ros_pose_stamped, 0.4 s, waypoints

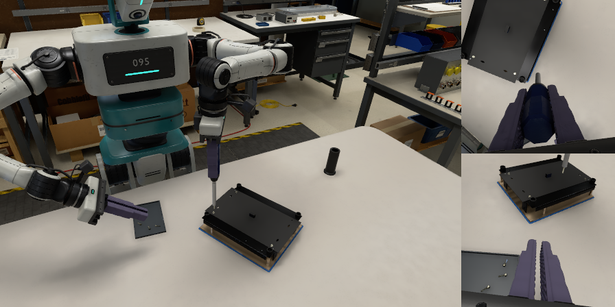R 410 -102 128, 14 80 -58, 98 -18 -1, 7. L 482 90 280, 1 -1 -100, 86 -51 1, 29. Base. Camera 1091 -165 782, -74 37 -57, 43 90 2
right_pose: {position: {x: 0.4105, y: -0.1015, z: 0.1276}, orientation: {x: -0.686, y: -0.567, z: -0.348, w: 0.295}}
right_gripper: {position: 0.0071}
left_pose: {position: {x: 0.4817, y: 0.0900, z: 0.2804}, orientation: {x: 0.868, y: 0.497, z: 0.001, w: 0.005}}
left_gripper: {position: 0.0286}
base: {forward: 0.0000, left: 0.0000, turn_left: 0.000}

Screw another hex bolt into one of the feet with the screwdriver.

right_pose: {position: {x: 0.4005, y: -0.1153, z: 0.1121}, orientation: {x: -0.775, y: -0.539, z: -0.262, w: 0.201}}
right_gripper: {position: 0.0085}
left_pose: {position: {x: 0.5067, y: 0.1773, z: 0.2608}, orientation: {x: 0.868, y: 0.497, z: 0.001, w: 0.003}}
left_gripper: {position: 0.0000}
base: {forward: 0.0001, left: 0.0000, turn_left: 0.000}
